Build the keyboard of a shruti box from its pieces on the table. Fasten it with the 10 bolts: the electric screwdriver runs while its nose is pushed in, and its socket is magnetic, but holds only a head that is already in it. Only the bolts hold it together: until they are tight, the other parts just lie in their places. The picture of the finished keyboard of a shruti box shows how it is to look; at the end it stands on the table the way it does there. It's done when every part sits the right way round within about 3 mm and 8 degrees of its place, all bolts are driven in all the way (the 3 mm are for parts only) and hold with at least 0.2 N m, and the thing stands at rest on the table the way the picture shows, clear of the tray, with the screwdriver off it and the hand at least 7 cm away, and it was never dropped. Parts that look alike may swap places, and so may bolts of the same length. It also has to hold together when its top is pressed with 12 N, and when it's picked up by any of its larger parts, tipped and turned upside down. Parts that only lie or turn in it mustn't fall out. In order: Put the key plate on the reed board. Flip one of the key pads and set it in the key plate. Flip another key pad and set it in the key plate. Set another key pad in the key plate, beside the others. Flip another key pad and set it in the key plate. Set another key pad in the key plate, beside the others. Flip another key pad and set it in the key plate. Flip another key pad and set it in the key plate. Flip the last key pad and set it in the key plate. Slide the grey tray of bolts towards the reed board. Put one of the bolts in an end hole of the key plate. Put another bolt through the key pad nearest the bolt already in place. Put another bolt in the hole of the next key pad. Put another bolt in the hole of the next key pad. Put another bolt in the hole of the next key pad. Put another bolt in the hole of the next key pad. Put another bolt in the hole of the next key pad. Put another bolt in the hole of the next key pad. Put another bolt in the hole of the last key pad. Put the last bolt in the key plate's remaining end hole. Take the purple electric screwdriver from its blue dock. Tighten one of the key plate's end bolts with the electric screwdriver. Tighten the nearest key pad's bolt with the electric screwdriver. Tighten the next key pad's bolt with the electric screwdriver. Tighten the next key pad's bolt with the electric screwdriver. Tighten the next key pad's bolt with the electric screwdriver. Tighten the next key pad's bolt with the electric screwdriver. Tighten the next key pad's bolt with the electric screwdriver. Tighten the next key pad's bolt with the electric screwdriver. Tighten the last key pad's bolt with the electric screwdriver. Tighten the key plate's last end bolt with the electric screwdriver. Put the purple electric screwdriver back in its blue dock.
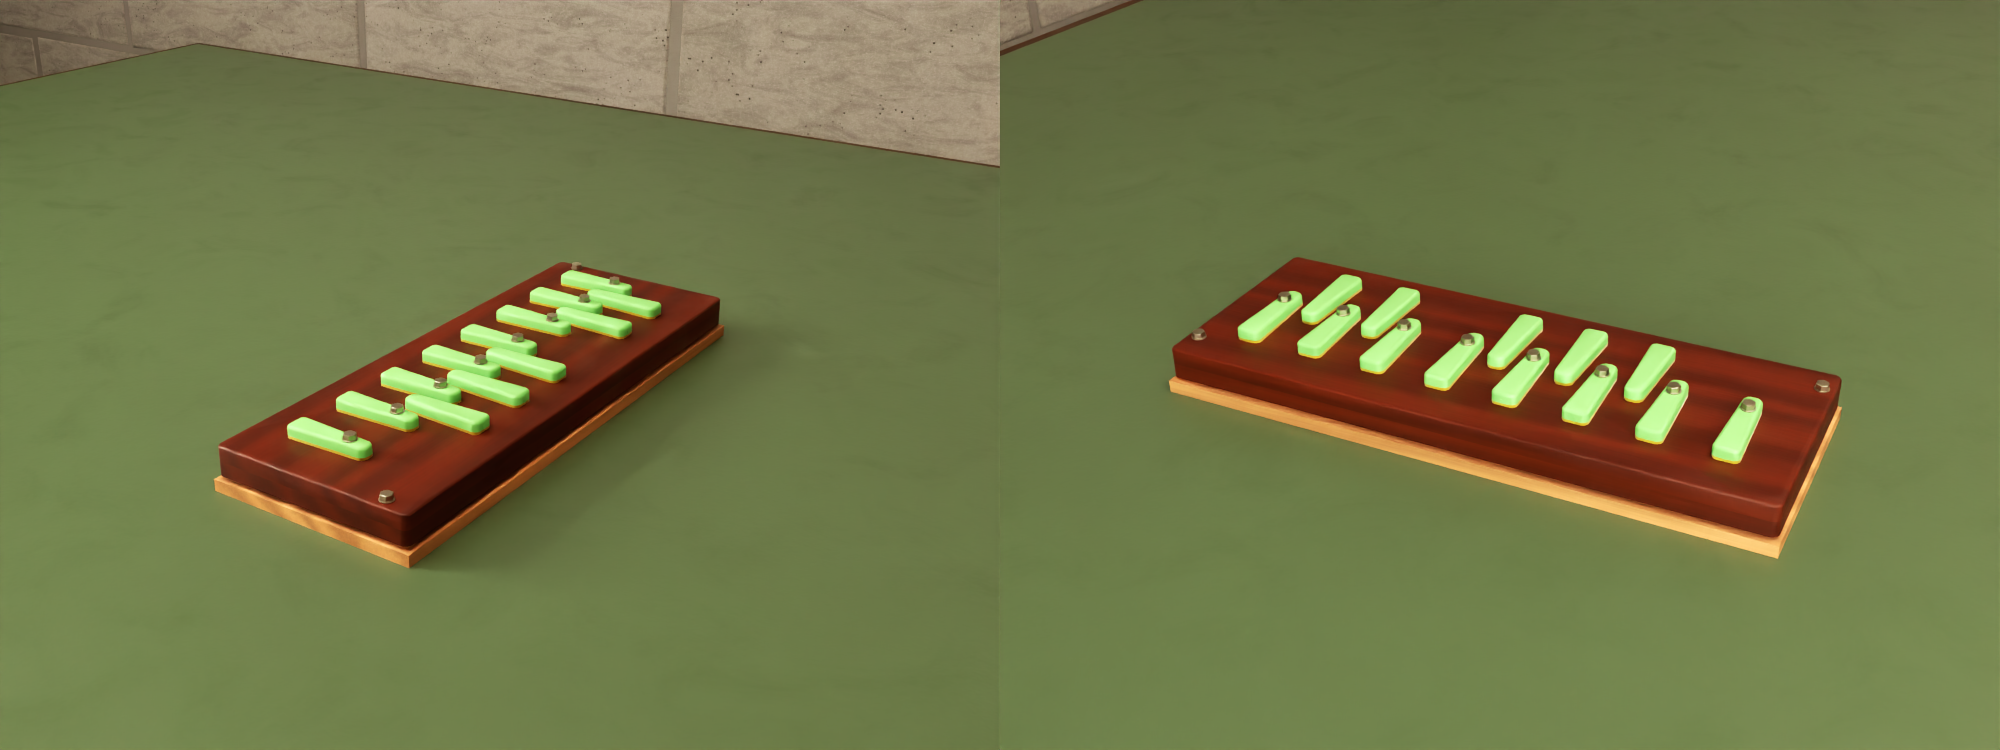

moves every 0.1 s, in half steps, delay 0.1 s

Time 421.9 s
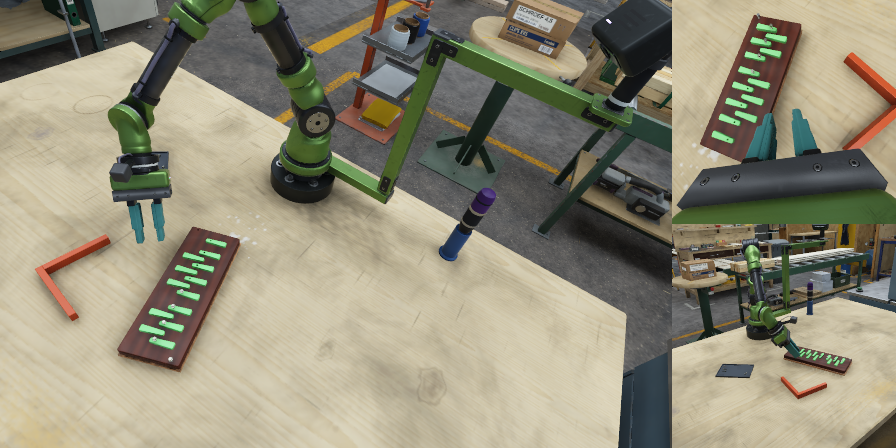C548 R435657369509585449401501484025e476552426

R463502562536562502500
R463502560534562496500
R463504562532562493500
R465504564528564491500
R467504564524566489500
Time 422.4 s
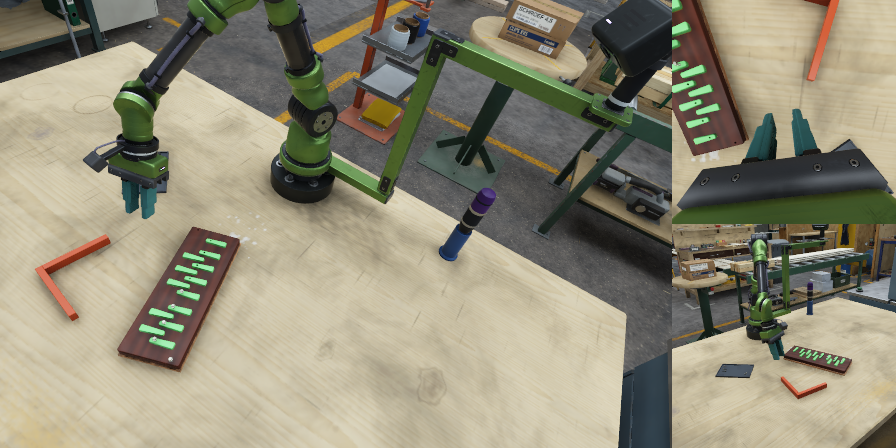C548 R425658387490597478409500542025e484550421

R467504566521568487500
R465506566517570485500
R465510564513570487500e471518481
R465514562510568490500
R467516562506568490500
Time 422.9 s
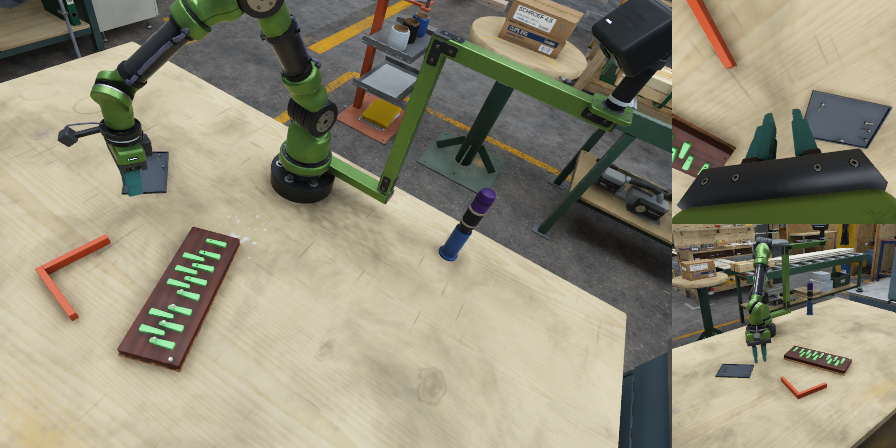C548 R417660403495600497448500586025e480553415

R471520555502564492500
R474526547500554496500
R482526535502538498500
R489520521502522498500
R494512510500510500500
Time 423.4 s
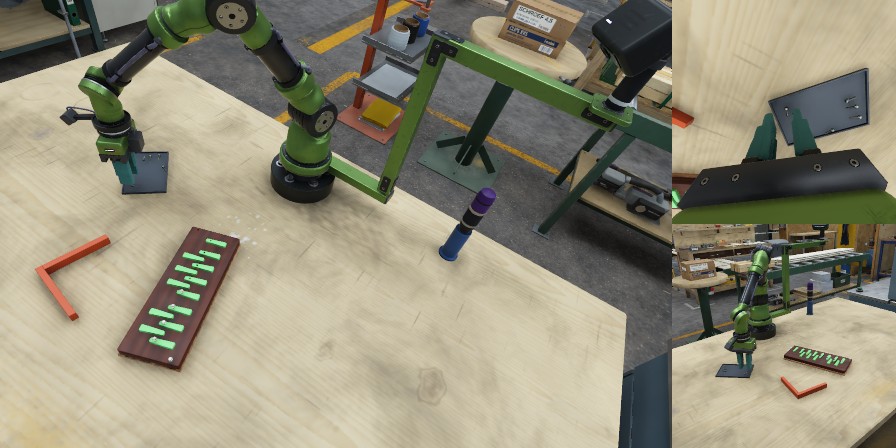C548 R410666415500600500495500600025e471559412

hold
hold
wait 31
R500500498500500500485
hold
R502502500
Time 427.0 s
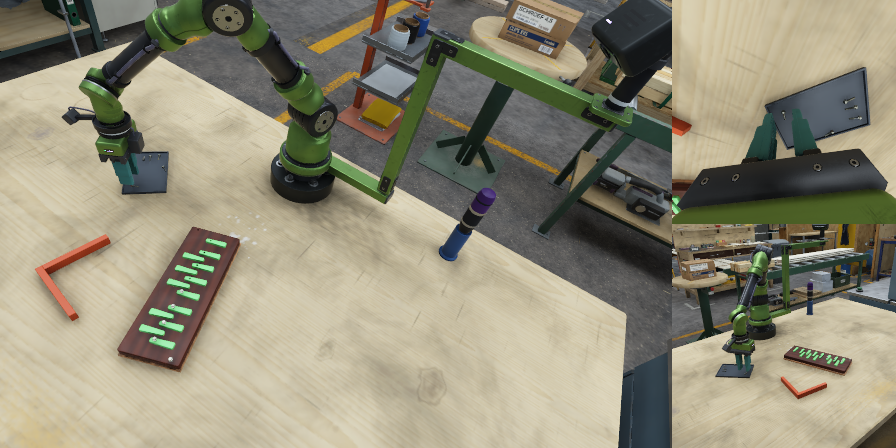C548 R409667416500600500497500600025e469560412

R500510500
R498518500500502500500
R498522500500504500500
R498522498
R498520498
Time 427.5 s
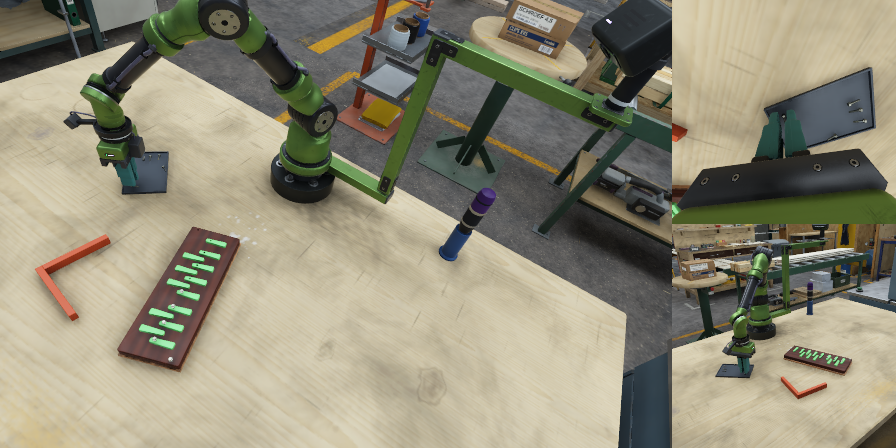C548 R409670416500600500499500600010e468562411

R500516498
R500510500
R500508500
R500504500500500500490
hold
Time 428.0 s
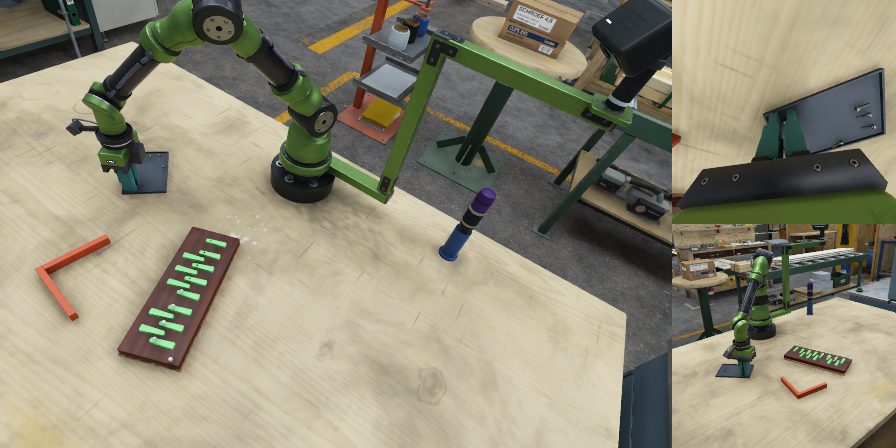C548 R409674416500600500499500600010e466563410

hold
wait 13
R500502502
R502502502
R510500504
R518500505
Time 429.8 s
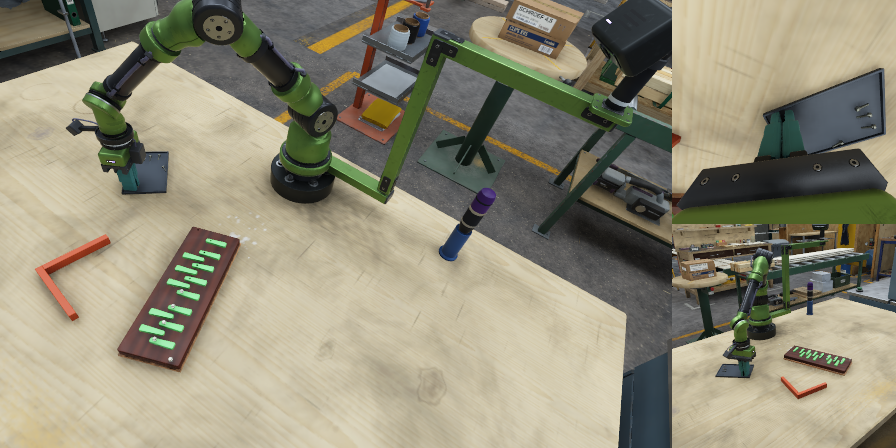C548 R409674416500600500499500600006e466563410

R514500503
R508500502500500500514
R504500500500500500504
hold
R500498500
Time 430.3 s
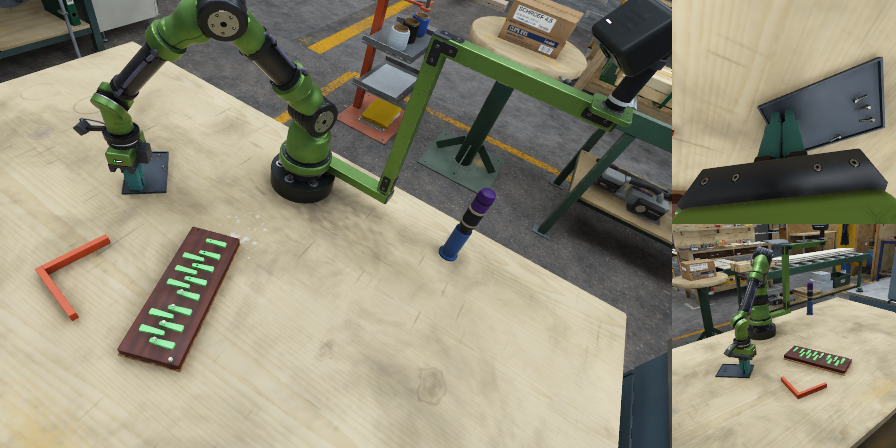C548 R412674416500600500499500600006e468562411

R498496500500500500509
R494486496
R488478499
R488480501
R490488502
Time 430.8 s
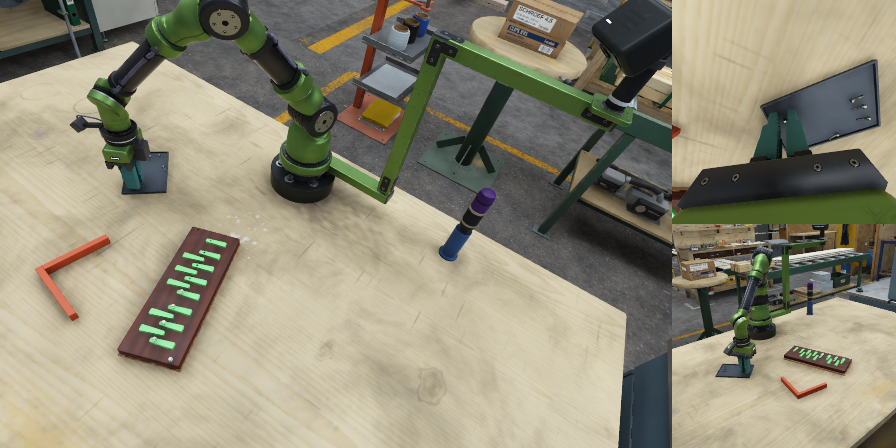C548 R411671416500600500499500600020e468561411

R494496502
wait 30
R500500500500500500488
hold
hold
R500504498500498500500
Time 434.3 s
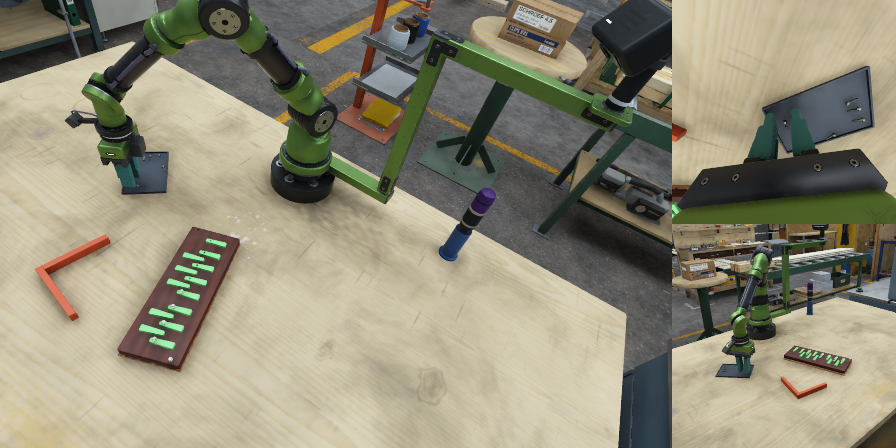C548 R409669416500600500499500600022e468561411

R500508498
R500512500500498500500
R502514500500498500500
R502514500
R500514500
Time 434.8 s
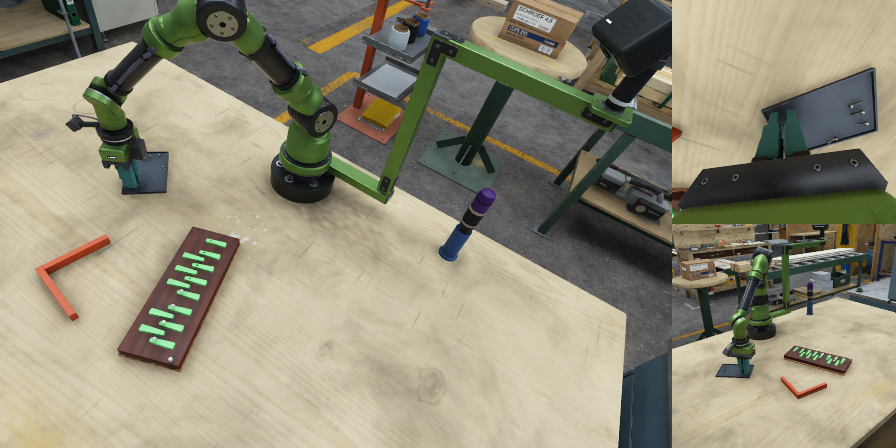C548 R410672416500600500497500600010e467562411

R500510500
R500504498
R500502498500500500490
hold
hold
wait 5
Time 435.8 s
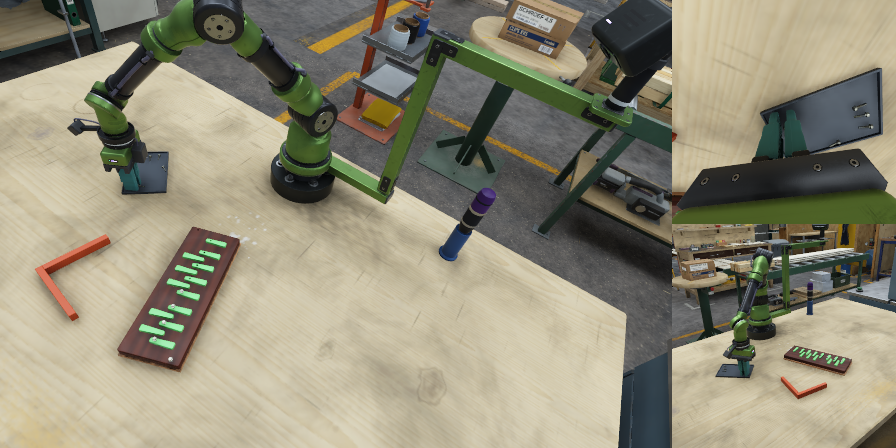C548 R410674416500600500497500600010e466563410

hold
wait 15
R500500502
R502496500500496500500
R506486496500492500500
R511476483500480502500
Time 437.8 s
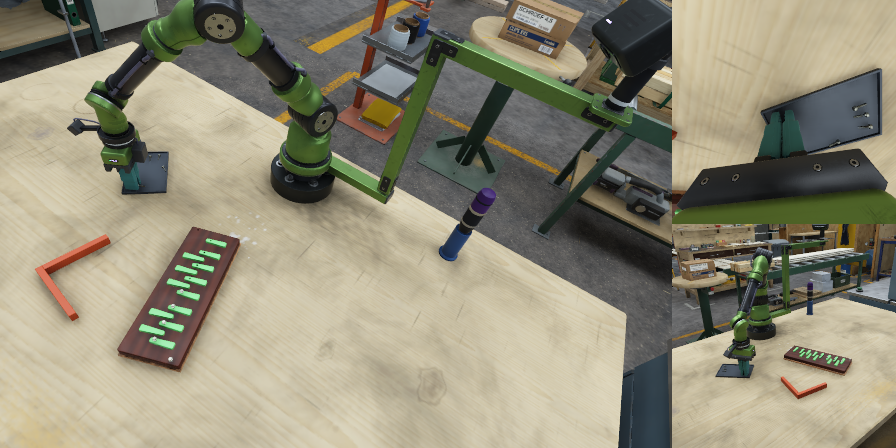C548 R410672416500600500494500600006e467562411

R519468471500464504500
R528466457498448504500
R536468446496438506500
R537474440494434510500
R537482440493432512500e535472530
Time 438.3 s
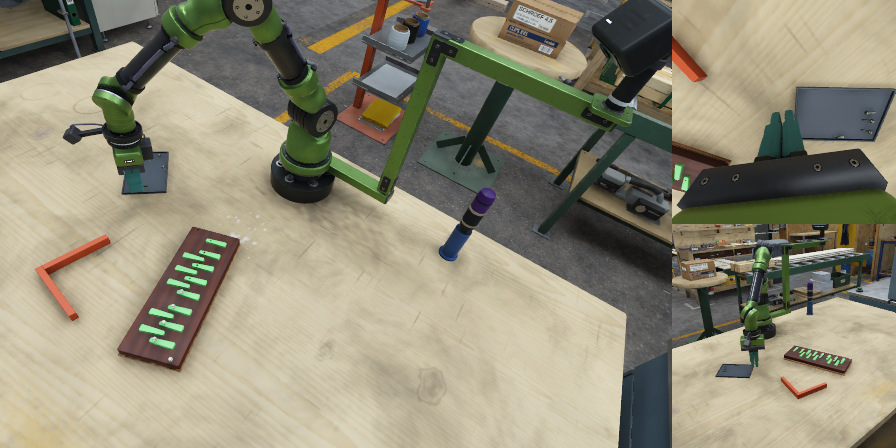C548 R417665405495600497453500588006e476556413

R535488440489432515500
R533492440483434515500
R535494440479436513500
R537496440474438511500
R539496440470438509500
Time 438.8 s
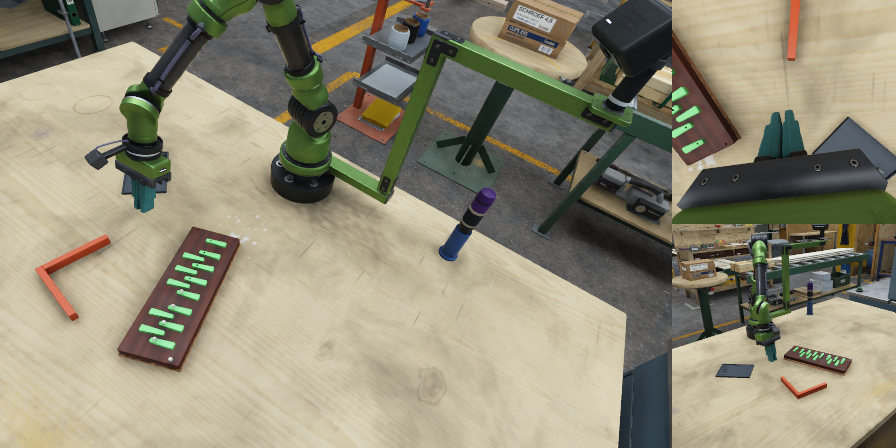C548 R427662388489597477410500543006e482550421

R539496442466438508500
R541498444464438504500
R541498444462440500500
R541496444458442496500
R542494446458442492500
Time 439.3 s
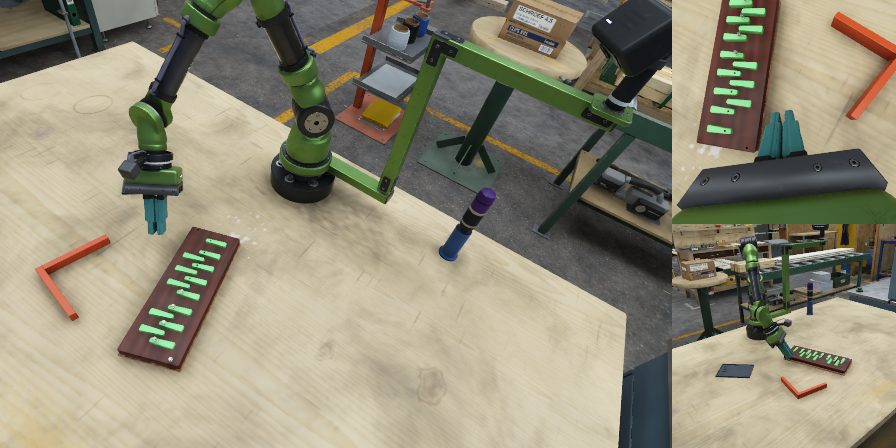C548 R440661371512581442402501481006e472553431

R544492450457444488500
R544492452457446482500
R542490456459446476500e422568494
R542486460463448472500
R540486462465450470500
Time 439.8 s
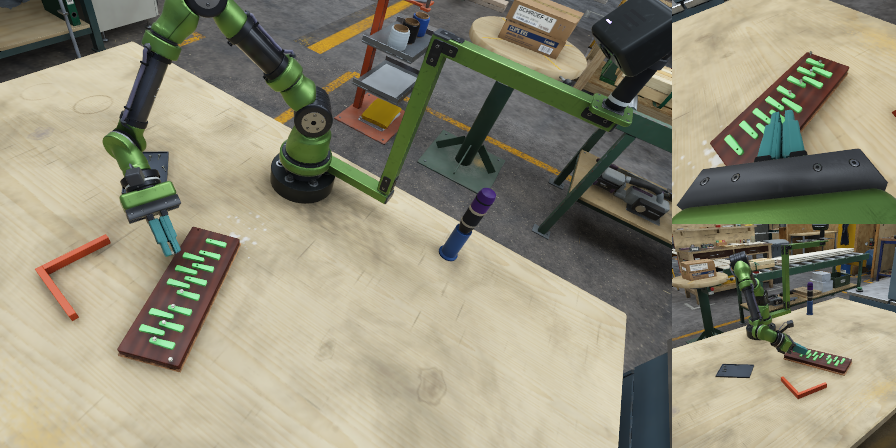C548 R451658358558548434425501434006e451570431

R536488466468454467500
R531494475477462469500
R521504483483472477500
R514512489489484484500
R508516496496494492500
